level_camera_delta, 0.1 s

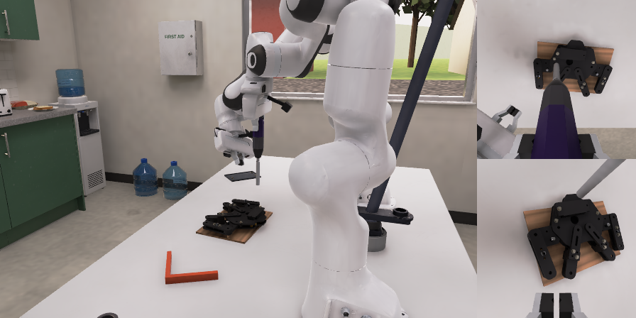R 0 375 1328, 22 76 -61, -63 -37 -68, 4. L 62 216 1195, -2 100 1, -34 0 -94, 34. Camera 545, 0 26 96, 100 1 0

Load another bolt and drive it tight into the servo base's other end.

R514500529502476521503 L494489504500500500490
